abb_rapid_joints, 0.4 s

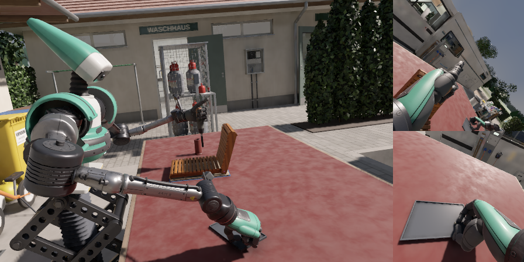R joints 76 80 -88 90 100 -31 8, 533 -399 6, -5 30 -95, 100 0 -5, 0, tips 17 36 107, 18 58 108, 7 44 74, -10 40 66, -21 39 59. L joints 19 49 -2 106 130 -40 16, 536 196 278, 0 -100 4, -99 0 -10, 0, tips 66 -95 79, 22 -44 77, 5 -39 75, -11 -36 73, -28 -42 75. Torso joints 198. Base. Camera 358 -1040 481, 12 97 -22, 99 -14 -9
T_ROB_R: MoveAbsJ [75.6,79.7,-88.0,90.2,99.7,-31.3,7.8], vmax, fine, tool0;
T_ROB_R: g_MoveTo 0.3;
T_ROB_R: Set_thumb [17.1,35.5,106.5];
T_ROB_R: Set_index [18.4,58.1,108.0];
T_ROB_R: Set_middle [6.7,43.6,73.6];
T_ROB_R: Set_ring [-10.1,40.0,65.9];
T_ROB_R: Set_little [-21.3,39.3,59.5];
T_ROB_L: MoveAbsJ [18.5,49.3,-1.7,105.7,130.4,-40.3,16.4], vmax, fine, tool0;
T_ROB_L: g_MoveTo 0.0;
T_ROB_L: Set_thumb [66.5,-94.5,79.5];
T_ROB_L: Set_index [21.6,-43.7,77.3];
T_ROB_L: Set_middle [4.7,-39.1,75.2];
T_ROB_L: Set_ring [-11.1,-35.7,73.2];
T_ROB_L: Set_little [-28.5,-42.0,75.0];
Set_torso [198.5];
Set_base [0.0,0.0,0.0];

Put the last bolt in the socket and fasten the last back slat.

T_ROB_R: MoveAbsJ [74.7,79.3,-88.0,89.3,101.6,-30.3,6.0], vmax, fine, tool0;
T_ROB_R: g_MoveTo 0.0;
T_ROB_R: Set_thumb [17.2,35.6,106.5];
T_ROB_R: Set_index [18.6,58.2,107.5];
T_ROB_R: Set_middle [6.6,43.6,73.8];
T_ROB_R: Set_ring [-10.1,40.1,65.5];
T_ROB_R: Set_little [-21.1,39.3,59.6];
T_ROB_L: MoveAbsJ [18.6,49.6,-1.7,105.9,130.3,-40.2,16.5], vmax, fine, tool0;
T_ROB_L: Set_thumb [65.2,-95.5,78.9];
T_ROB_L: Set_index [21.7,-44.3,74.1];
T_ROB_L: Set_middle [4.8,-40.4,70.0];
T_ROB_L: Set_ring [-11.2,-37.1,68.4];
T_ROB_L: Set_little [-28.5,-41.7,73.5];
Set_base [0.0,-0.1,0.0];
